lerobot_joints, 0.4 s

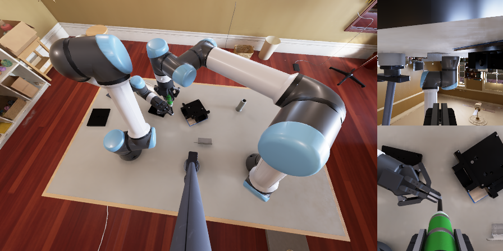R joints 54 19 78 97 91 55, 318 168 277, 1 0 -100, -1 -100 0, 31. L joints -16 21 129 71 47 8, 331 188 88, -49 -86 -14, 87 -50 0, 2. Camera -100 7 842, 42 5 -91, 12 -99 0
{"right_j1.pos": 54.5, "right_j2.pos": 19.1, "right_j3.pos": 78.0, "right_j4.pos": 97.3, "right_j5.pos": 90.7, "right_j6.pos": 54.8, "right_grip.pos": 36, "left_j1.pos": -16.3, "left_j2.pos": 21.2, "left_j3.pos": 129.0, "left_j4.pos": 71.0, "left_j5.pos": 46.9, "left_j6.pos": 7.6, "left_grip.pos": 2}

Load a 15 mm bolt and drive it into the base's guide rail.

{"right_j1.pos": 54.5, "right_j2.pos": 19.2, "right_j3.pos": 78.9, "right_j4.pos": 98.3, "right_j5.pos": 90.7, "right_j6.pos": 54.8, "right_grip.pos": 0, "left_j1.pos": -16.3, "left_j2.pos": 21.1, "left_j3.pos": 128.9, "left_j4.pos": 70.7, "left_j5.pos": 46.8, "left_j6.pos": 7.5, "left_grip.pos": 1}
